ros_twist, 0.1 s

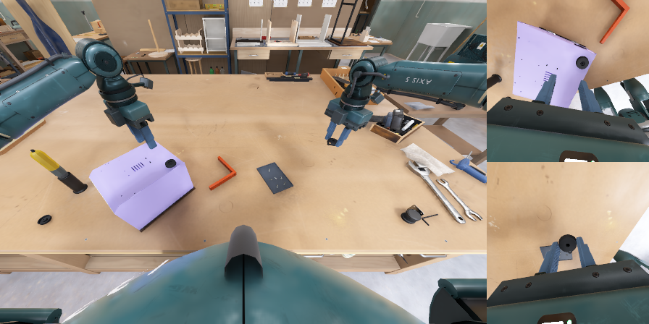R 547 -307 214, 0 0 -100, -87 -49 0, 33. L 482 284 258, 0 -1 -100, -53 -85 1, 44. Base. Head 0 46. Camera 110 -1 556, 69 0 -72, 0 -100 0

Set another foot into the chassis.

right_twist: {linear: {x: 0.000, y: 0.000, z: 0.000}, angular: {x: 0.00, y: 0.00, z: 0.00}}
right_gripper: {position: 0.029}
left_twist: {linear: {x: 0.000, y: 0.000, z: 0.000}, angular: {x: 0.00, y: 0.00, z: 0.00}}
left_gripper: {position: 0.044}
cmd_vel: {linear: {x: 0.000, y: 0.098}, angular: {z: -0.01}}
head: {pan: 0.00, tilt: 0.00}
